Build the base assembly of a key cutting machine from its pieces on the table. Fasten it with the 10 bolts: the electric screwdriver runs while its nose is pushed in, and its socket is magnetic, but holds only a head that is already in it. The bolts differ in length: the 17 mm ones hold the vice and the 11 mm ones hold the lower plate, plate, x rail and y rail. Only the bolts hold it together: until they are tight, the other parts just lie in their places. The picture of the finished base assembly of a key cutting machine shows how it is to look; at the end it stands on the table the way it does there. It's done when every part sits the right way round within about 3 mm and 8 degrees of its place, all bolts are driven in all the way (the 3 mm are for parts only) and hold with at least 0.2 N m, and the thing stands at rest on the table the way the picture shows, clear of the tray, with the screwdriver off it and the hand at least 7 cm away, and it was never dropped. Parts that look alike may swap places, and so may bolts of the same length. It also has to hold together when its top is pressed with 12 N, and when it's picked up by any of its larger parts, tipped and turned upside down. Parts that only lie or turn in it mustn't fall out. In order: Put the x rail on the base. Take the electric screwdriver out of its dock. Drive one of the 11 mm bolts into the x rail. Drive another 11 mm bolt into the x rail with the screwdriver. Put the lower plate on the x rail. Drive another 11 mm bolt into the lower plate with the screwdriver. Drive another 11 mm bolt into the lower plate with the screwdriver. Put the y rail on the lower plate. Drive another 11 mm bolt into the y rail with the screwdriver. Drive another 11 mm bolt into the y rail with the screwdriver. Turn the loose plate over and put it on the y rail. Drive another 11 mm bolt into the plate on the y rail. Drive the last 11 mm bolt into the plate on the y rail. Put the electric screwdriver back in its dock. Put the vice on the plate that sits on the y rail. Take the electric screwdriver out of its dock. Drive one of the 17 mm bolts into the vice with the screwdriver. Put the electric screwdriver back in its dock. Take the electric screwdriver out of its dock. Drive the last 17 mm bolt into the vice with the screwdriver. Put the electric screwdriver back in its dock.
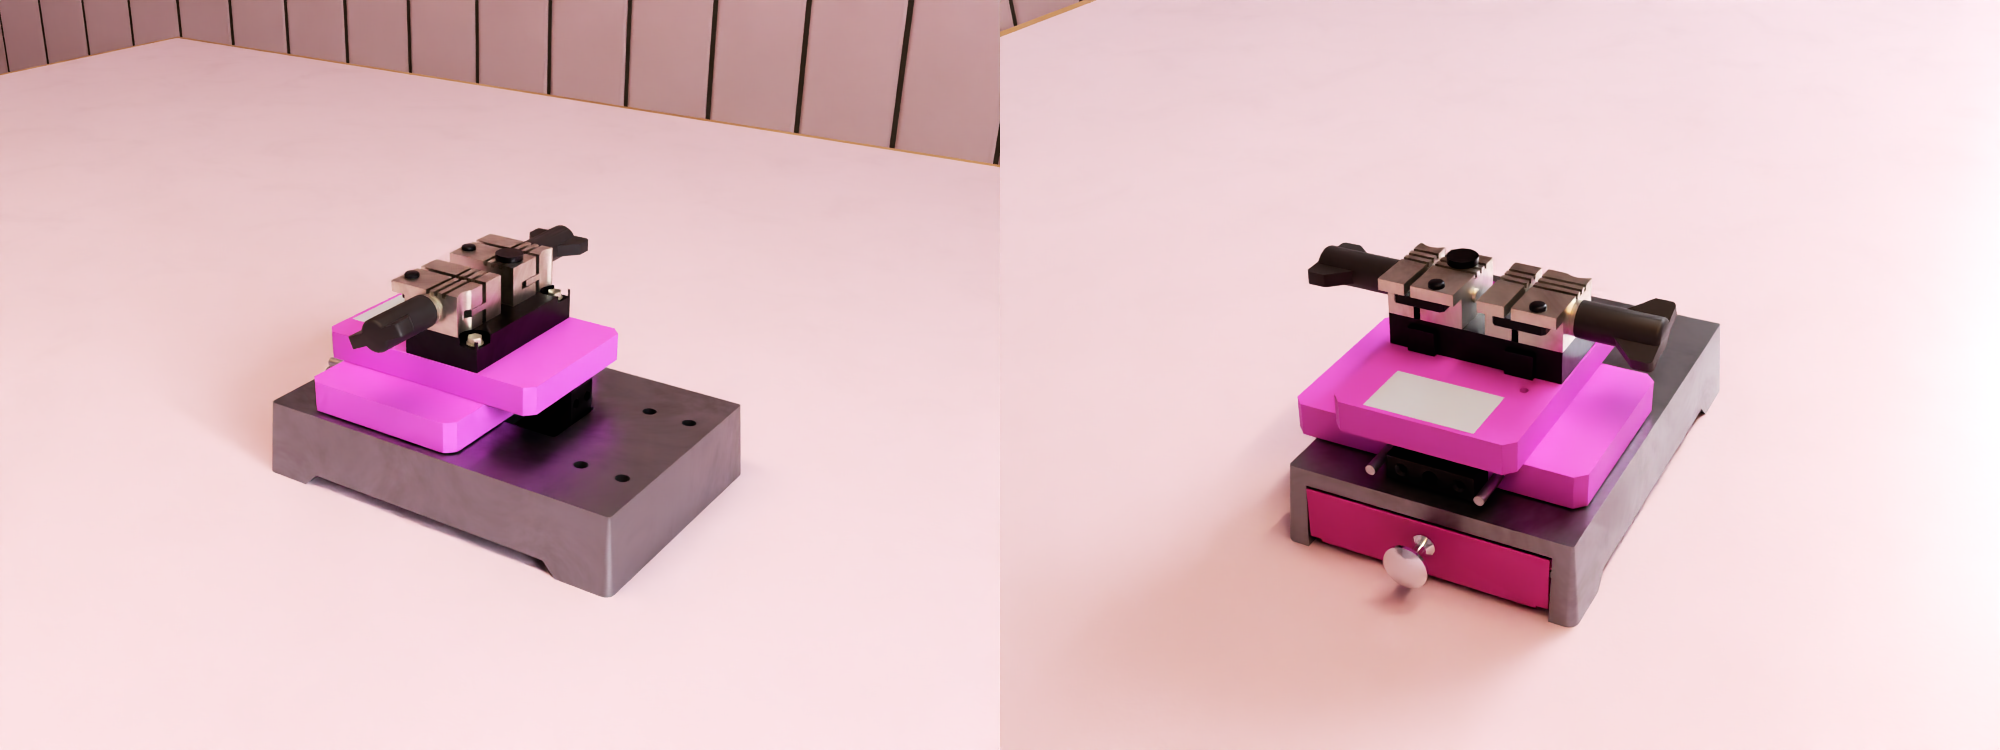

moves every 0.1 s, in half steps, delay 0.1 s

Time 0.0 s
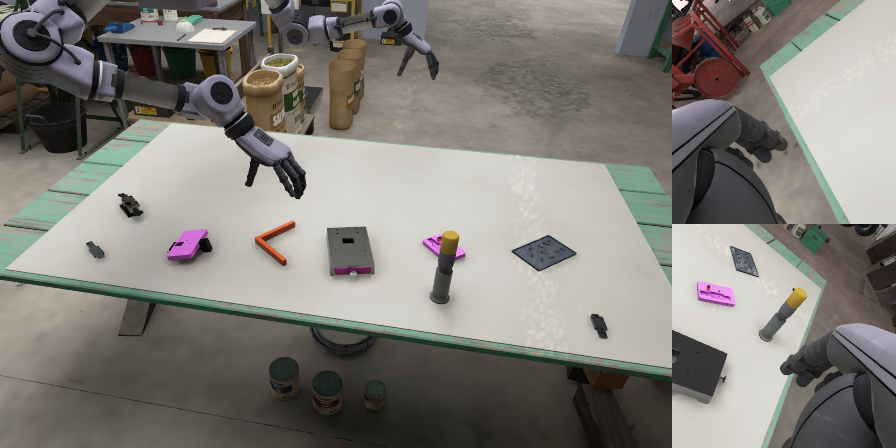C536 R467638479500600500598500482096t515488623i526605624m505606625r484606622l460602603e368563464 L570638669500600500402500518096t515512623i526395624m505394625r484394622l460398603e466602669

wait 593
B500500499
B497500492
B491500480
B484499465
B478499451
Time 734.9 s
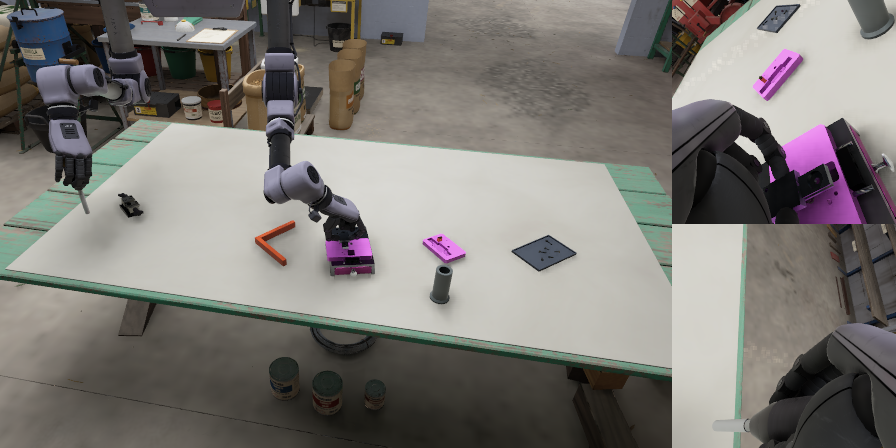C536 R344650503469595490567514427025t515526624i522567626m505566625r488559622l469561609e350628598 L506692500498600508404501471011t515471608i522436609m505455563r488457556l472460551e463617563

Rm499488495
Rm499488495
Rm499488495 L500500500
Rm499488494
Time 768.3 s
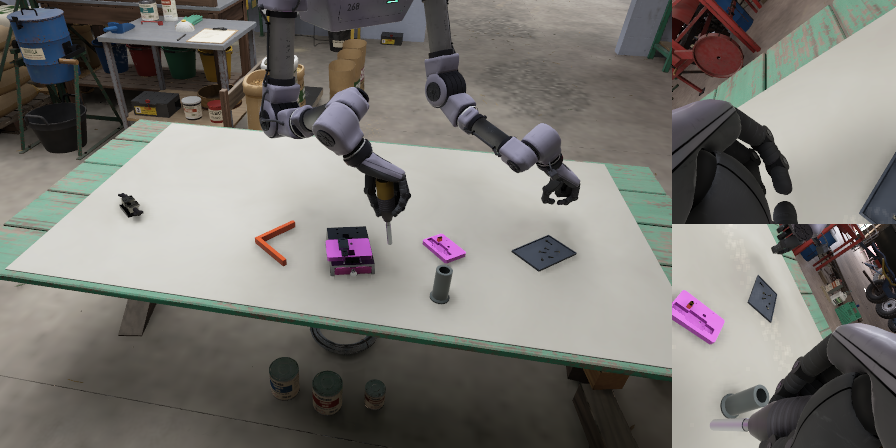C536 R530650474513595472595496530019t515529624i522564626m505562625r488555622l470557609e464628544 L654686535495600509400496492000t516464605i521451604m505456573r489460564l473462558e577623588

R542498521486448483500 L492520467492564502500t499504504i501491505m500500503r500500503l500501502
R540496522484454483500 L494518464492566502500
R534496521486460485500 L494518466492566502500
R524496515489470488500 L494520466494566501500m500500501
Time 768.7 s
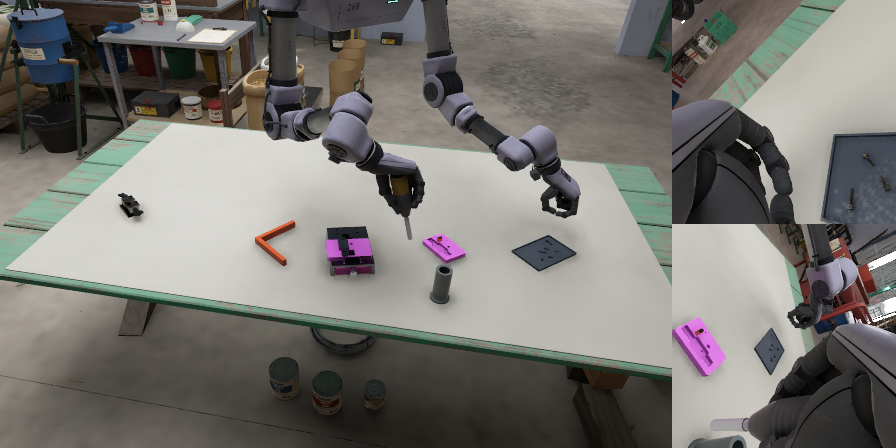C536 R540650479535589472577490563019t515529624i522564626m505562625r488555622l470557609e467628541 L652690527497600506408495539000t516463607i522446608m505456573r489460565l473463559e577624593

R516496509492480494500 L494520466494564501500
R511498504497490497500 L497518468494564501500
R505500503500496498500 L497518468494564499500
L495518468494560499500
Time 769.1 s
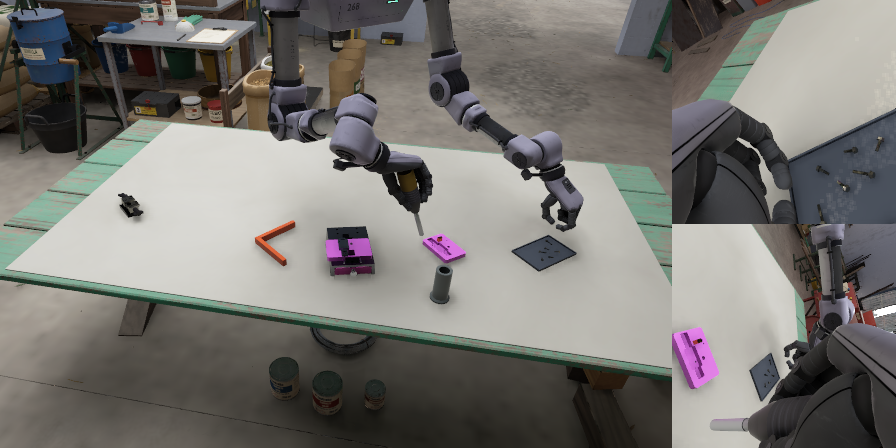C536 R544649481545585473565490575019t515529624i522564626m505562625r488555622l470557609e470628541 L651694520499600503437497578001t515465608i522442609m505456574r489460566l473463559e582623592

L495516470496552501500
L497512478496542501500
L496506484496528501500
L497504495498514500500
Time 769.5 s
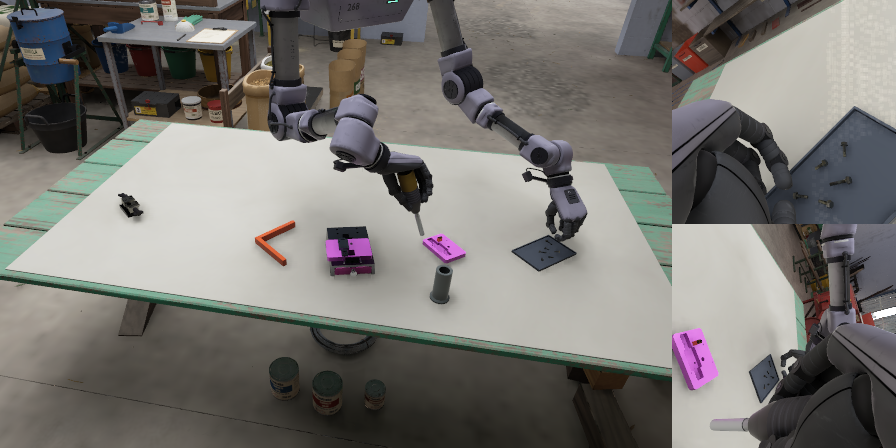C536 R544649481545585473565489576019t515529624i522564626m505562625r488555622l470557609e470628541 L650698514500600501471500596001t515465608i522442609m505456574r489460566l473463560e590619588

hold
hold
L500498498
hold
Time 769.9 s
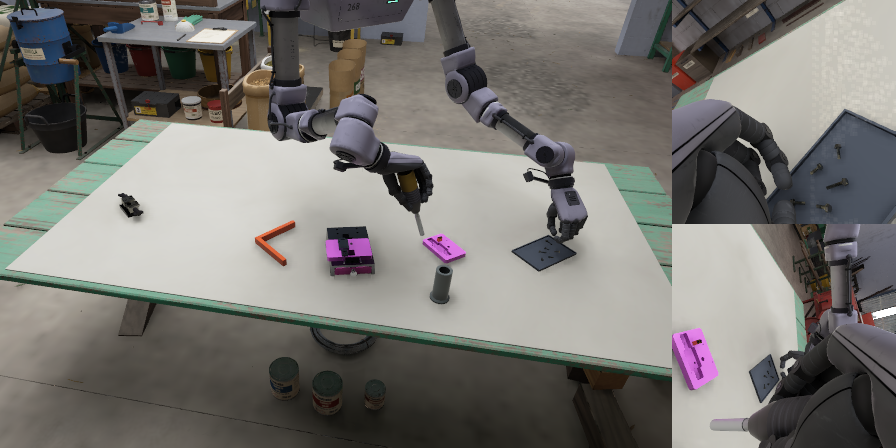C536 R544649481545585473565489576019t515529624i522564626m505562625r488555622l470557609e470628541 L650698513500600500478500597001t515465608i522442609m505456574r489460566l473463560e591619587

hold
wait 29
L500504500500504500500
L498510499500510500500
L495520497500516502500
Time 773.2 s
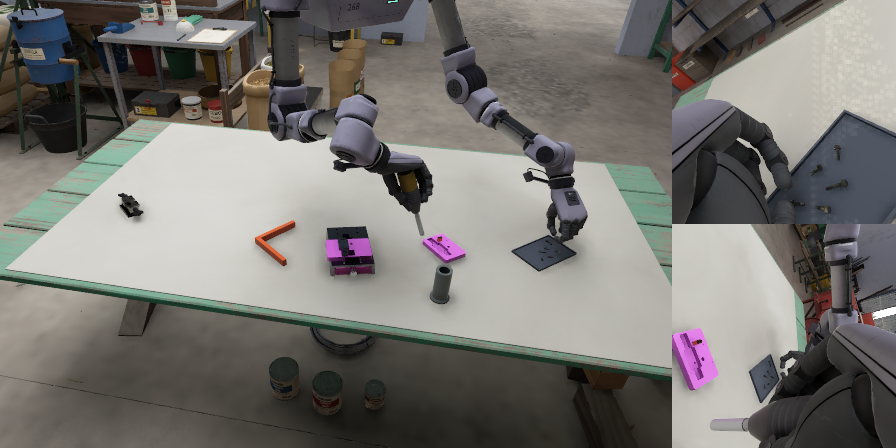C536 R544649481545585473565489576019t515529624i522564626m505562625r488555622l470557609e470628541 L650698513500600500479500598001t515465608i522442609m505456574r489460566l473463560e592618587

L491530496502524501500
L491530496502526500500
L493528496500522500500
L495524497500514500500
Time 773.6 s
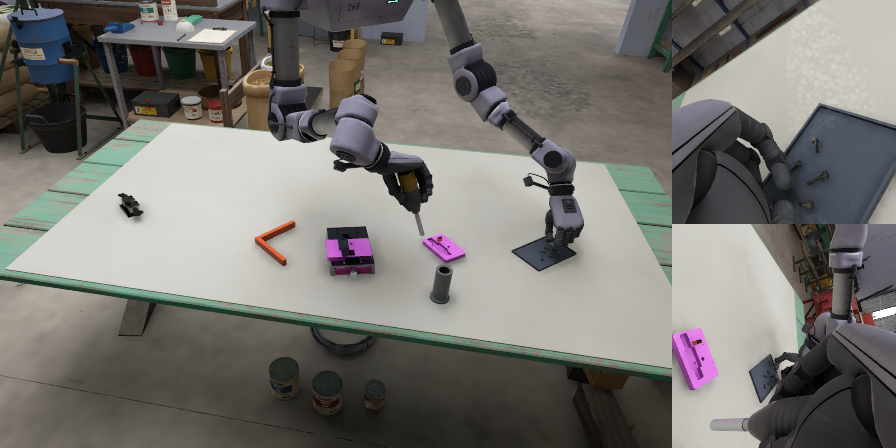C536 R544649481545585473565489576019t515529624i522564626m505562625r488555622l470557609e470628541 L648704513500600501494499600001t515465608i522442609m505456574r489460566l473463560e597614581

L500516500500508500500
L500510500
L500506502
L500504500
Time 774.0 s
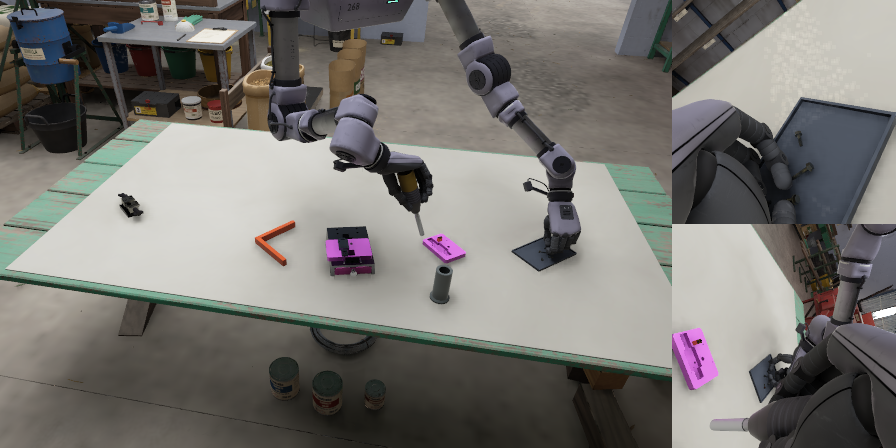C536 R544649481545585473565489576019t515529624i522564626m505562625r488555622l470557609e470628541 L647708512500600500501500600001t515465608i522442609m505456574r489460566l473463560e603607574

hold
Rt507540481
hold
hold
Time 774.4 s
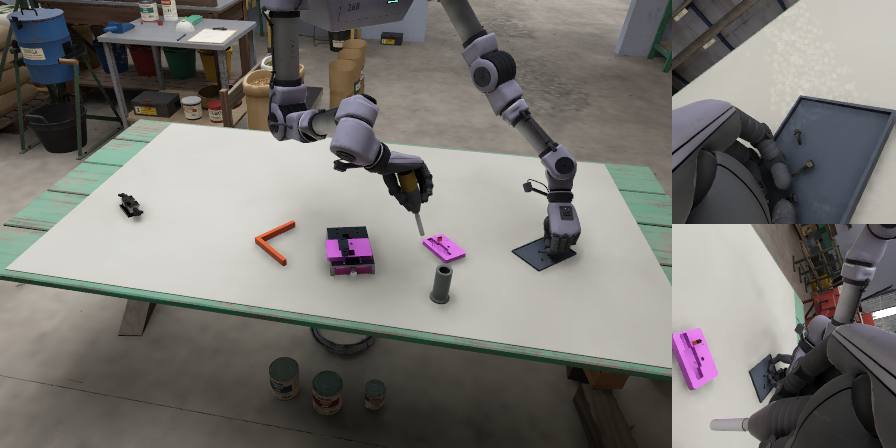C536 R544649481545585473565489576019t516529624i522564626m505562625r488555622l470557609e470628541 L648708512500600500501500600001t515465608i522442609m505456574r489460566l473463560e604605572

Rt505540481
hold
L500500500
hold
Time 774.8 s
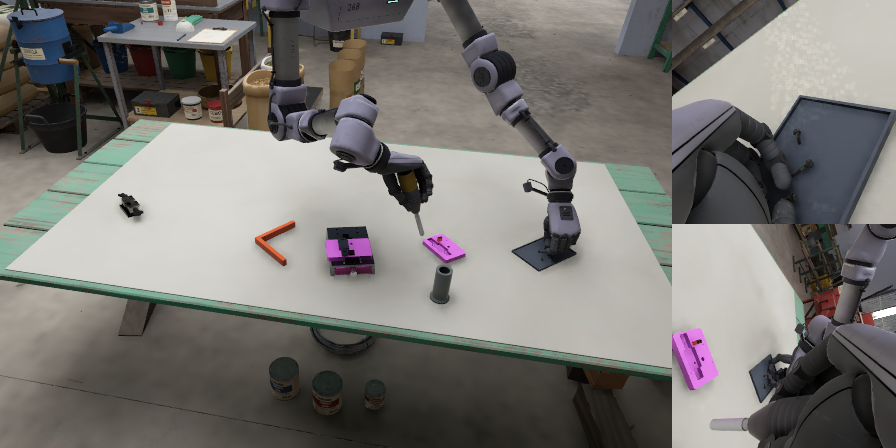C536 R544649481545585473565489576019t516529625i522564626m505562625r488555622l470557609e470628541 L647708513500600501501499600001t515465608i522442609m505456574r489460566l473463560e604605572

L500502500
hold
hold
L499502502
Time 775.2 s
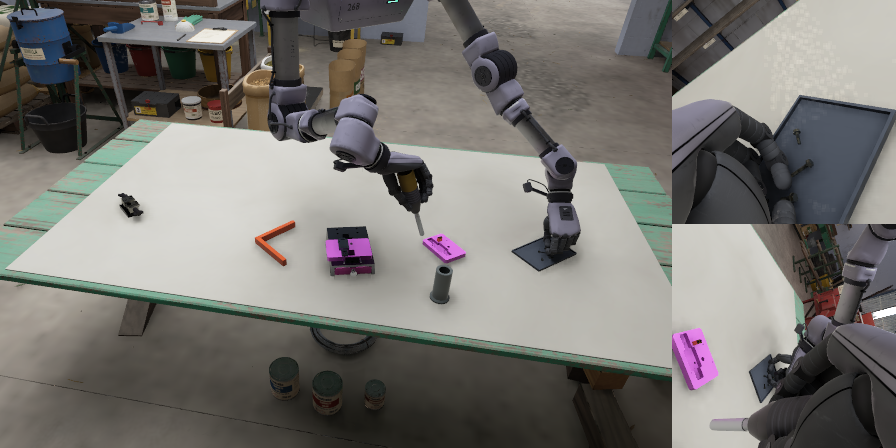C536 R544649481545585473565489576019t516529625i522564626m505562625r488555622l470557609e470628541 L648709512500600500501500600001t515465608i522443609m505456574r489460566l473463560e605604572

Li500499501
Lt500500501
hold
hold
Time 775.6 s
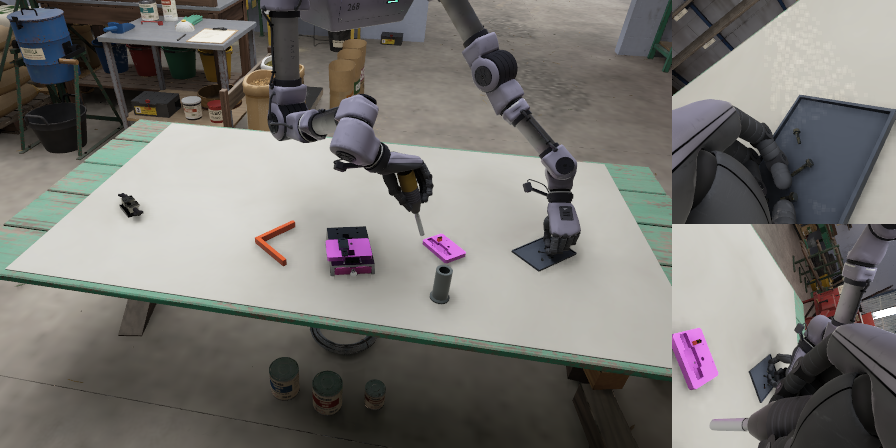C536 R544649481545585473565489576019t516529625i522564626m505562625r488555622l470557609e470628541 L648709513500600500501500600001t515465608i522442609m505456574r489460566l473463560e605604572

hold
L498502500t501498500i500502500
L500500498t500495500i499505500
L500496498e487518515
L500486498t500496500i500505500
R498498500 L498476500t500497500i500504500
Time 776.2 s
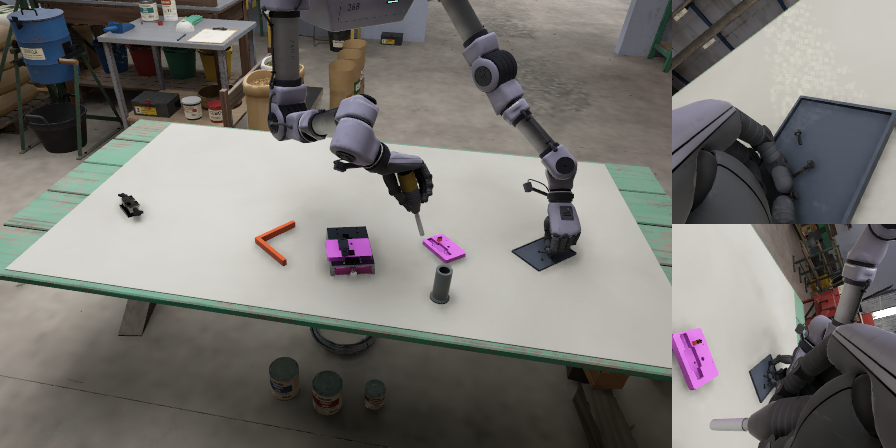C536 R544649481545585473565489576019t516529625i522564626m505562625r488555622l470557609e470628541 L648708512500600501501499600000t515461608i521446610m505456574r489460566l473463560e604605573

L500466500t500497500
L500466500498498500500t500499499i500502499m500500499
L500474502t501496498i500505497m500500497r500500497l500500498
L499486502l500500497
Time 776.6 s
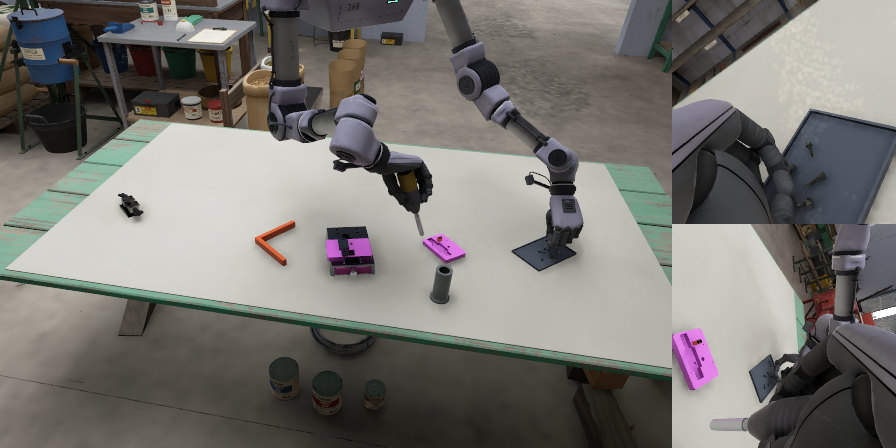C536 R544649481545585473565489576019t516529625i522564626m505562625r488555622l470557609e470627541 L647702512500600500501500600000t515459609i521449610m505456574r489460566l473463560e597614582

Lt501496498m500500497r500500497
L500498498m500500497r500500497l500500497
Lm500500497r500500497
Lm500500497r500500497l500500498
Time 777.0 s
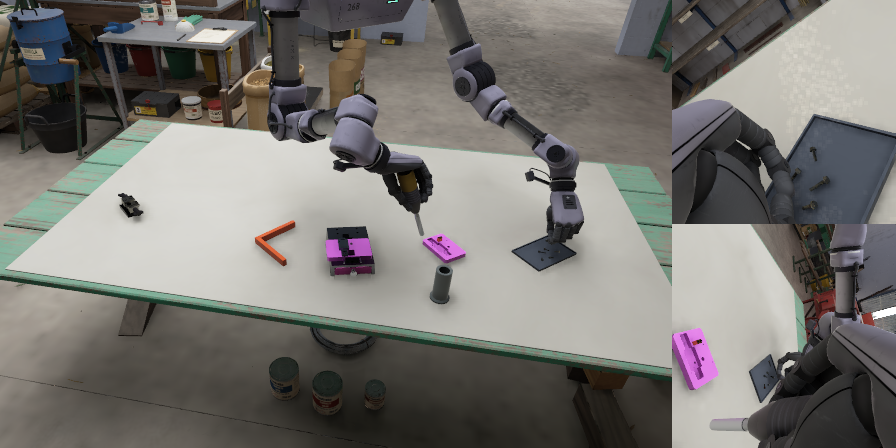C536 R544649481545585473565489576019t516529625i522564626m505562625r488555622l470557609e470627541 L647700513500600500500500600000t515459608i521450609m505456570r489460562l473463556e596616584

Lm500500497r500500497l500499498
Lm500500497r500499498
Lm500500497r500499498
Lm500499498r500499499l500499499
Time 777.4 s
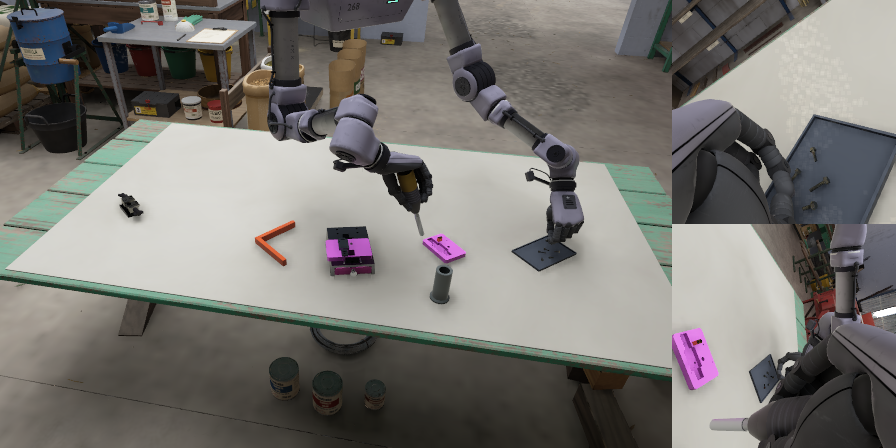C536 R544649481545585473565489576019t516529625i522564626m505562625r488555622l470557609e470627541 L647700513500600500501500600000t515459608i521450609m505456567r488459559l473462554e596616584

Lr500499499
Ll500499499
Ll500499499
hold
hold
hold
hold
hold
hold
hold
hold
hold
hold
Rt505539482
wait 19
Rt504539482
hold
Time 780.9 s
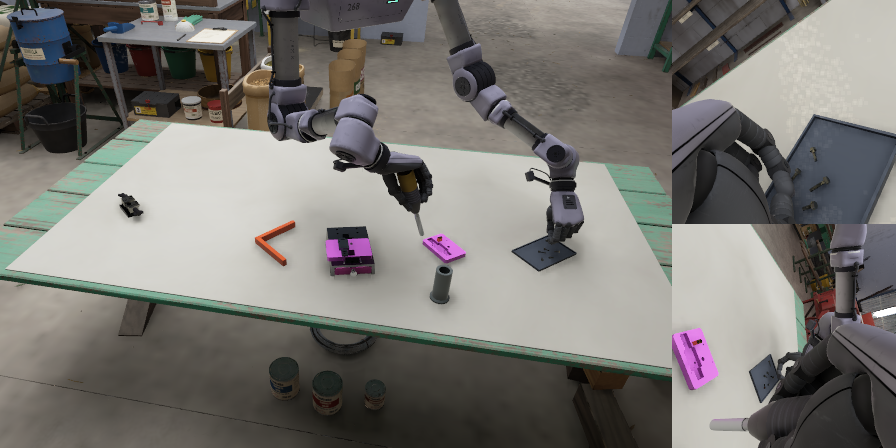C536 R544649481545585473565489576019t516529625i522564626m505562625r488555622l470557609e470627541 L647700513500600500501500600000t515459608i521450609m505455564r488458557l472460552e596615584

hold
hold
Rt506540482
hold
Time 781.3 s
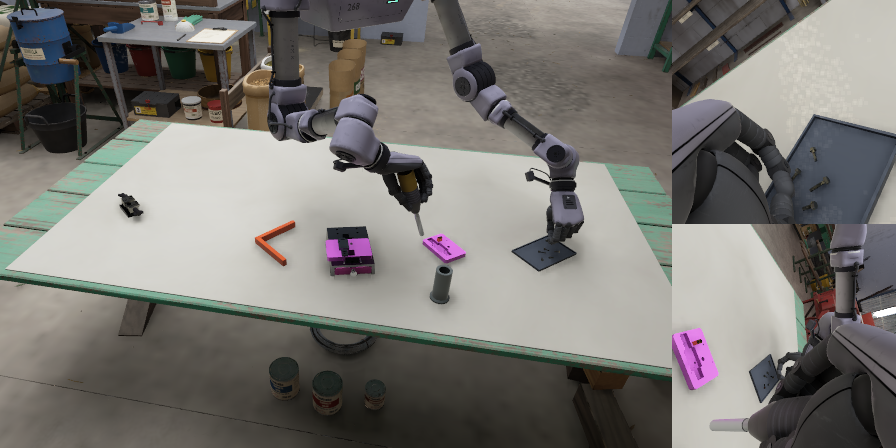C536 R544649481545585473565489576019t515529624i522564626m505562625r488555622l470557609e470627541 L647700513500600500501500600000t515459608i521450609m505455564r488458557l472460552e596615584

hold
Rm500488494
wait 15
L502494500
L502486500
L502480500
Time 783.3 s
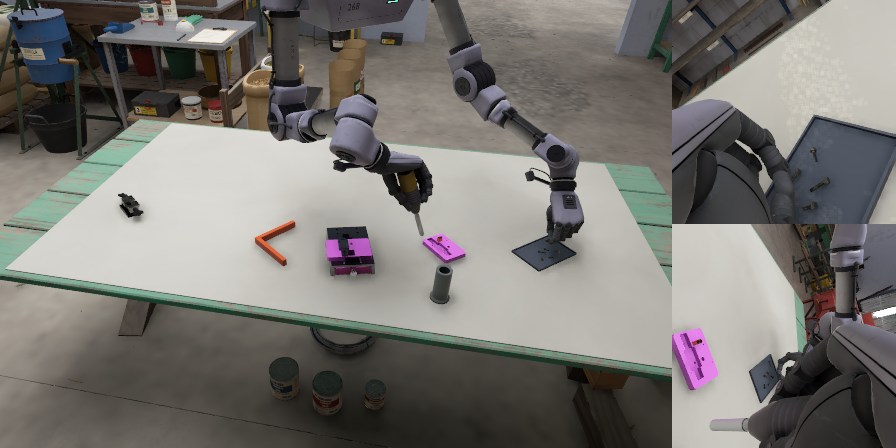C536 R544649481545585473565489576019t515529625i522564626m505562625r488555622l470557609e470627541 L647700513500600500501500600000t515459608i521450609m505455564r488458557l472460552e596616584

L500478500
L500480498
L500482500
L500488500
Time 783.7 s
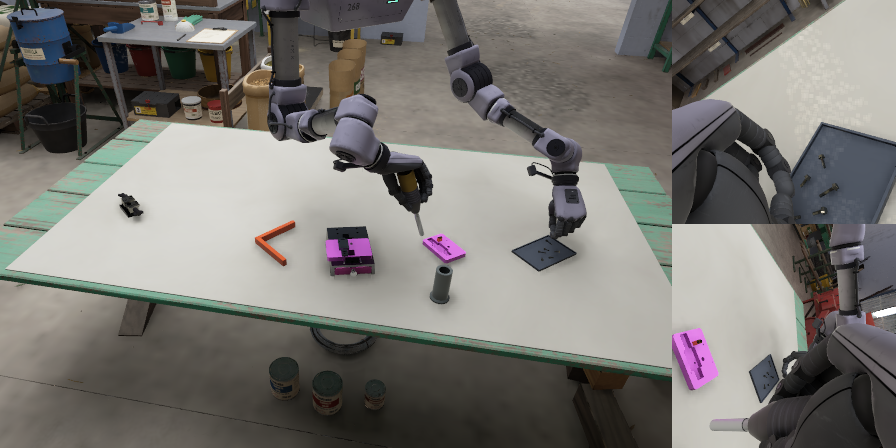C536 R544649481545585473565489576019t515529625i522564626m505562625r488555622l470557609e470627541 L647695513500600500500500600000t515459608i521450609m505455564r488458557l472460552e595617587

hold
L500500498
hold
hold
hold
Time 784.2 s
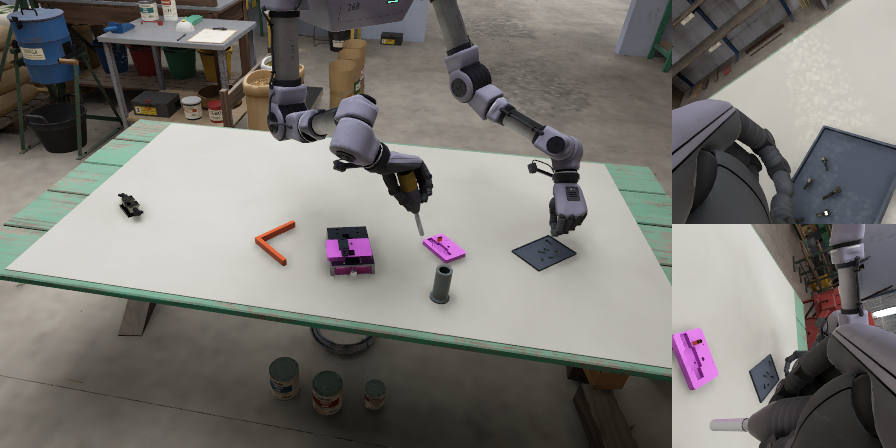C536 R544649481545585473565489576019t515529625i522564626m505562625r488555622l470557609e470627541 L647694513500600500501500600000t515459608i521450609m505455564r488458557l472460552e594617587

hold
B503504493
B509513478
B518524460
B525532447
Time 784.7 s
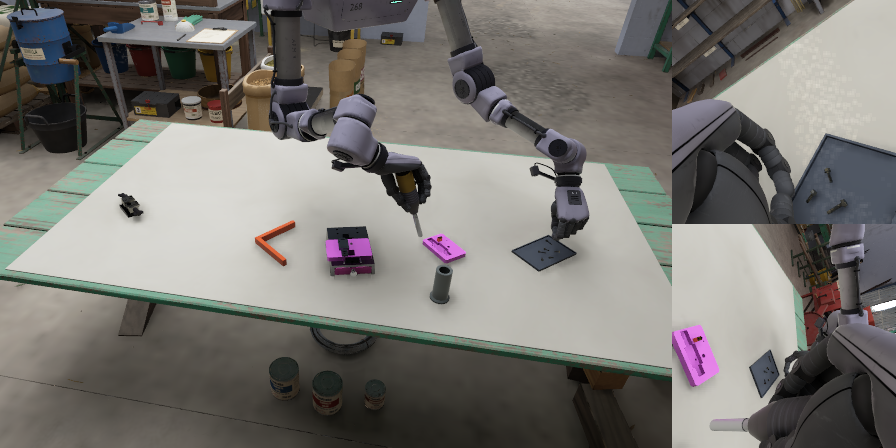C536 R543649480544585471568489573019t515529625i522564626m505562625r488555622l470557609e471628542 L647694507499600500505500600000t515459608i521450609m505455564r488458557l472460552e597617585

B528535440
B527535441
B524531448
R500498500 B517522463
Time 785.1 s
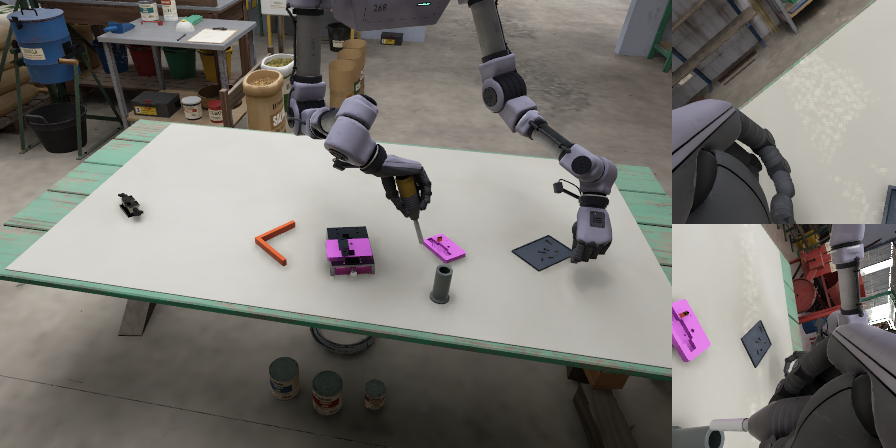C536 R543649474539585464579489560019t515529625i522564626m505562625r488555622l470557609e482627547 L650694482500600500522500598000t515459608i521450609m505455564r488458557l472460552e613617569

B509511480
hold
hold
hold
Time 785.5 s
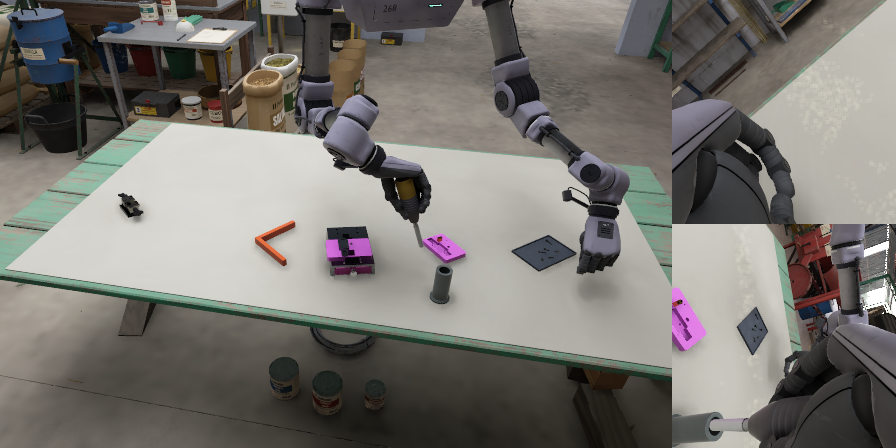C536 R542649472536585462582489556019t515529625i522564626m505562625r488555622l470557609e486627549 L650694475499600500527500596000t515459608i521450609m505455564r488458557l472460552e619617561

hold
hold
hold
hold
hold
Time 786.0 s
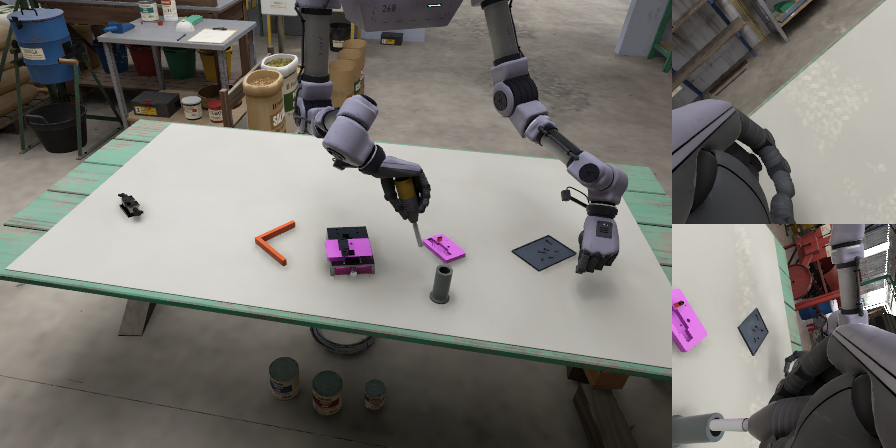C536 R542649472536585462582489556019t515529625i522564626m505562625r488555622l470557609e486627549 L650694475500600500527500596000t515459608i521450609m505455564r488458557l472460552e618617561

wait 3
Rt506540481
hold
hold
L500500502500498500500
L500502510500492500500t501499499i500500499m500501503r500501502l500501502
L497504523498484499500t500504500i500495500m500501507r500502506l500501505
R500500502 L494506538495470497500t500506500i501492500m500501508r500502508
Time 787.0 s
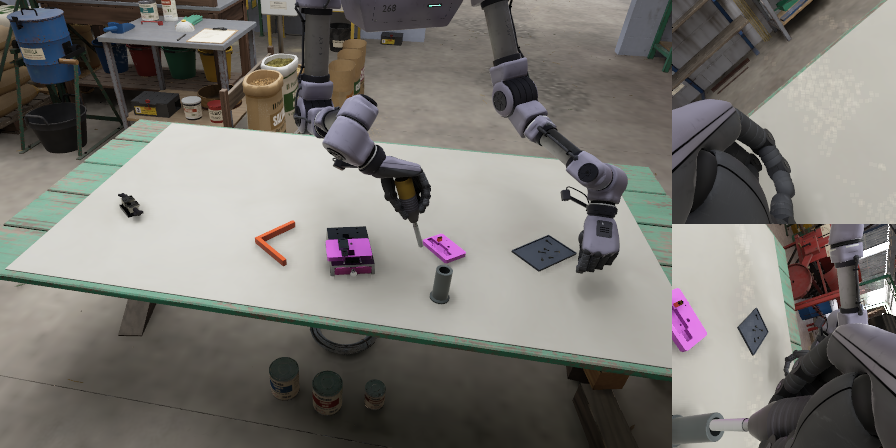C536 R542649472536585462582489556019t515529624i522564626m505562625r488555622l470557609e486627549 L650694476500600500524500597000t515459608i521450609m505455565r488458558l472461552e618618563

R502500501 L494508553493458497500m500500506l500501505
L494508565493448497500m500500504l500501504
R500498500 L495506569491444496500m500500502r500500501
L494508571489442496500
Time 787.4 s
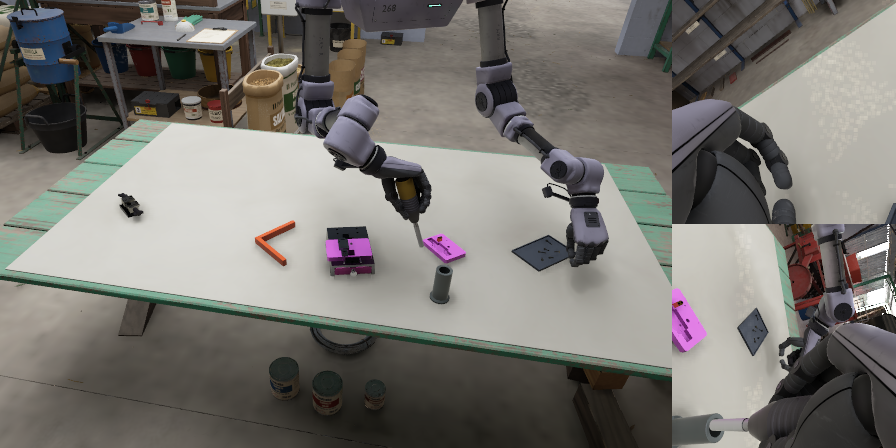C536 R542649472537585462582489556019t515529624i522564626m505562625r488555622l470557609e487628549 L649695487502600497496504600001t515465608i522442609m505456573r489460565l473462559e610625579

L496512573489442498500
L498514564491448498500
L500512551491458498500
R500498498498500500500 L498508535494470499500
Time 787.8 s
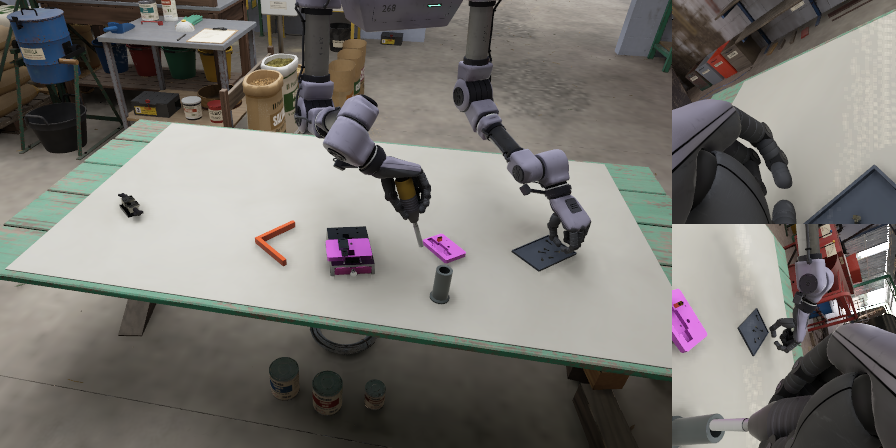C536 R542650472536585462582489556019t515529624i522564626m505562625r488555622l470557609e487628549 L649697501506599491456511589001t515465608i522442609m505456574r489460566l473462560e598628595

L499504523496482499500
L500502508498492499500
hold
hold
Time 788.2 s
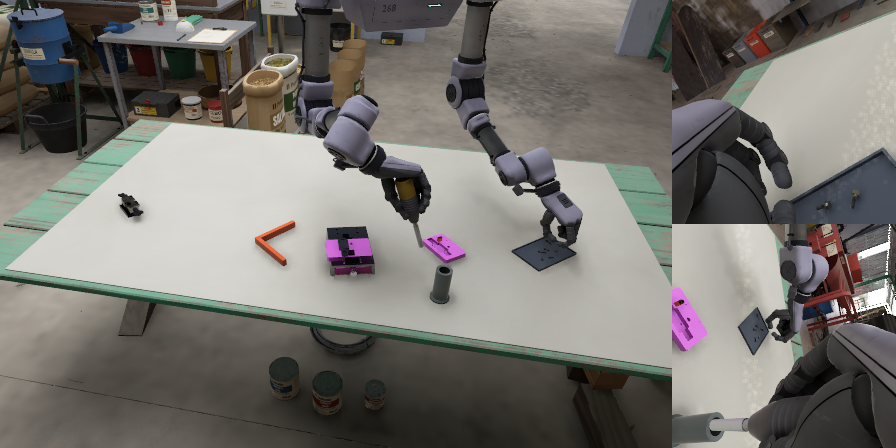C536 R542650472536585462582490556019t515529624i522564626m505562625r488555622l470557609e487628549 L648698507508599488443514581001t515465608i522442609m505456574r489460566l473462560e595628600

hold
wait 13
Rt507539481
hold
hold
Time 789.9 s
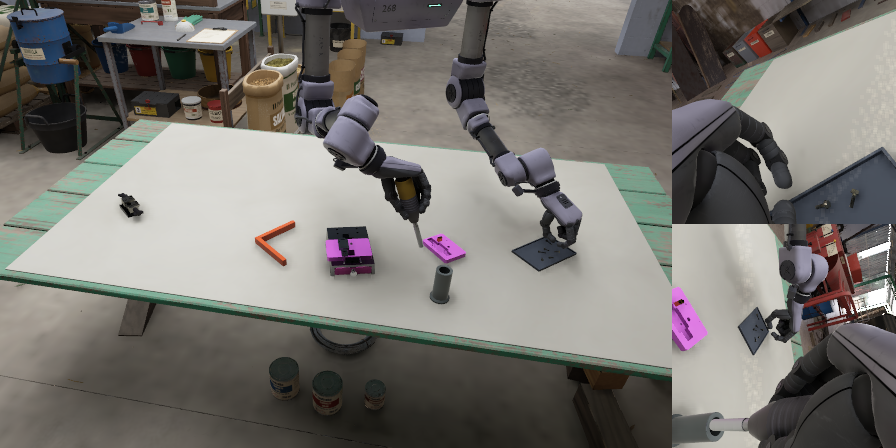C536 R542649472536585462582490556019t516529624i522564626m505562625r488555622l470557609e487628549 L648698507508599489443514581001t515465608i522442609m505456574r489460566l473462560e595628599

Rt505539482i498471487
hold
hold
hold
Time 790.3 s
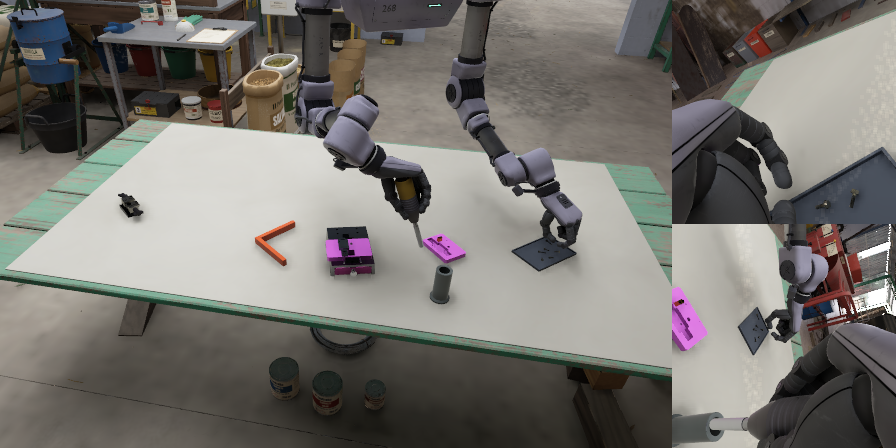C536 R542649472536585462582490556019t517529624i522564626m505562625r488555622l470557609e487628549 L648698507508599489443514581001t515465608i522442609m505456574r489460566l473462560e595628599

hold
hold
hold
hold
Rt504539482
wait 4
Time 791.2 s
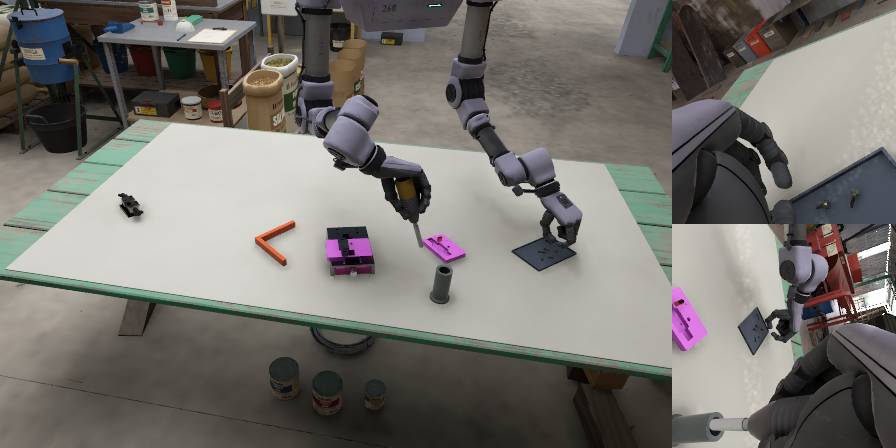C536 R542649472536585462582490556019t516529624i522564626m505562625r488555622l470557609e487628549 L648698507508599489443514581001t515465608i522442609m505456574r489460566l473462560e595628599

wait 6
L500500500502506500500t501497500i500503500
L501500498504520499500t500495500i499505500
L501502496506536499500
L503504493508550498500t500496500i500505500
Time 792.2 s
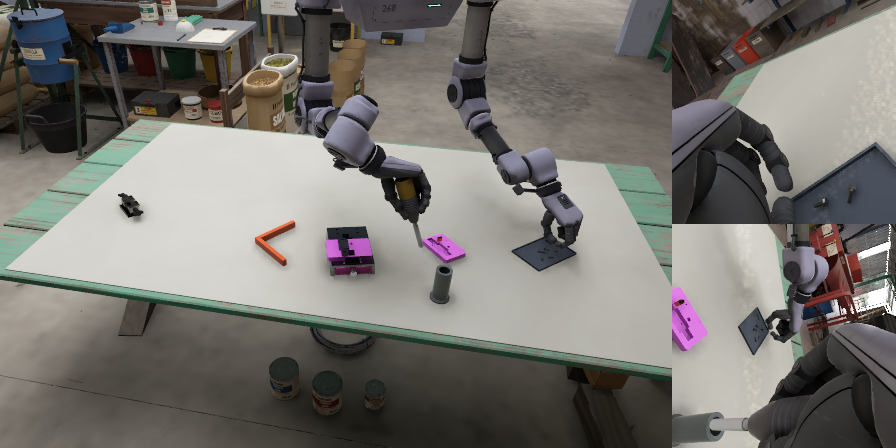C536 R542650472536585462582490556019t516529624i522564626m505562625r488555622l470557609e487628549 L648699507507599490452512587000t516462608i522445610m505456574r489460566l473462560e596628600

L500504492508558498500t500497500i499504500
L500502490508564498500t500497500
L500502490506564499500t500499499i500502499
L502502489506564501500t501491495i499509494m500500498r500500498l500500498
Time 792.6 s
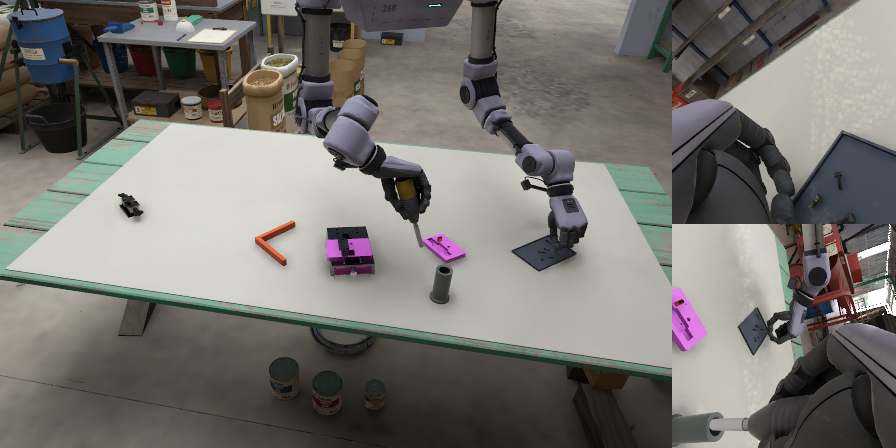C536 R542650472536585462582490556019t516529624i522564626m505562625r488555622l470557609e487628549 L648700505506600493493508599000t515459609i521449610m505456574r489460566l473462560e605628599

L502502491508562500500t503483490i499516488m500500497r500500497l500500497
L500502492508562500500t505477485i499521483m500500497r500500497
L500504492507564503500m500500497r500500497l500500498
L500504492507564503500t506484490i499515488m500500497r500500497l500500498
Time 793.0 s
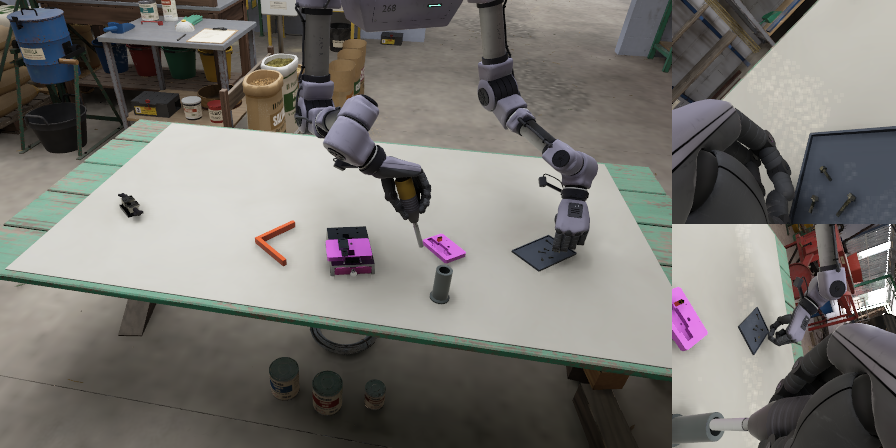C536 R542650472536585462582490556019t516529624i522564626m505562625r488555622l470557609e487628549 L648700503504600496539502592000t512455606i521453607m505456571r489460563l473462557e617625592

L500504492507564503500t503505504i500494504m500500497l500500498
L500504492507564503500t503508506m500500499r500499500l500499500
L500506492507558503500m500500502r500499503l500500502
L500510492505542503500m500500504r500500504l500500503
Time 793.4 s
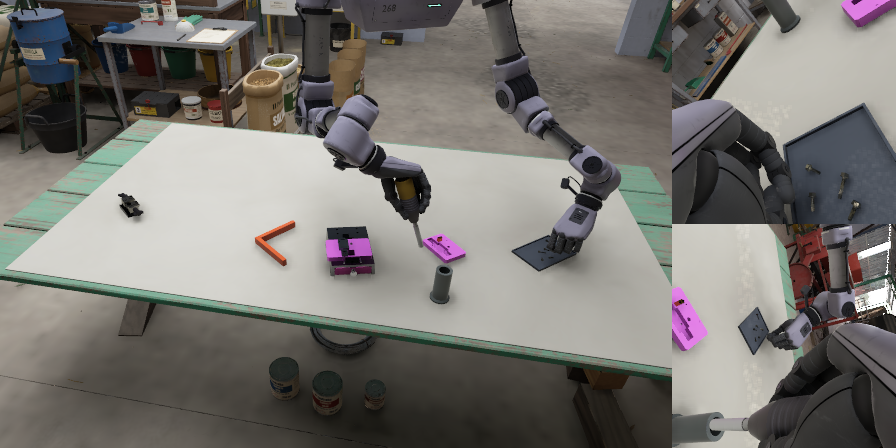C536 R542650472536585462582490556019t516529624i522564626m505562625r488555622l470557609e487628550 L648701502501600498577500564000t512452606i521454608m505456569r489460561l473462556e625621577

L499518496502528501500m500500504r500500504
L500524500m500500503l500500502
L499524502502502500500
L499518502502500500500m500500501
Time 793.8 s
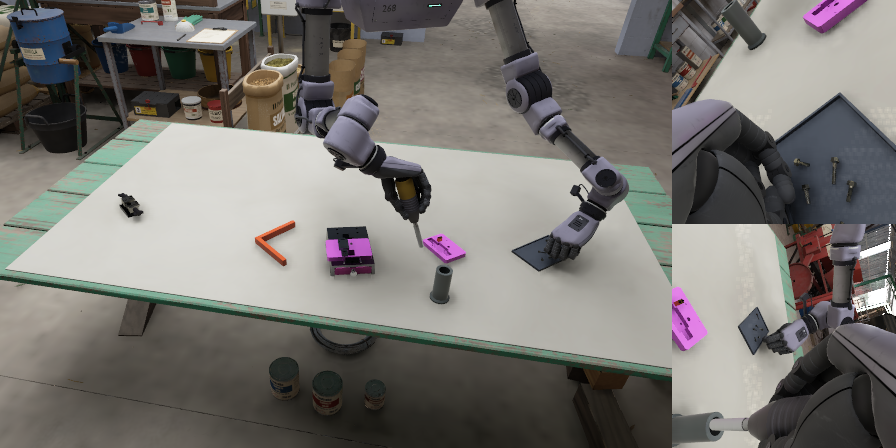C536 R542649472536585462582490556019t516529624i522564626m505562625r488555622l470557609e487628549 L648706501500600499586500550000t512452606i521454608m505457573r489459565l473462559e628615564

R500498500 L497512505
L494506510
Rt504539482 L493502514
L493502514r500501501
